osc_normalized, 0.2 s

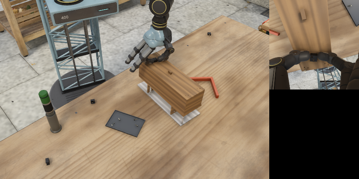R 590 249 927, 1 -3 -100, -3 -100 3, 17, tips 0 -22 157, 30 122 160, 0 19 159, -30 121 160. Base. Camera 1377 -184 1638, -65 28 -71, 39 92 0

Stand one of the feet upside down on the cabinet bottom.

[-0.001, -0.004, 0.020, 0.000, 0.000, 0.000, 0.80, 0.000, 0.000, 0.000, 0.000, -0.015, 0.013, 0.000, 0.000, 0.000, 0.000, -0.019, 0.015, 0.000, 0.000, 0.000]
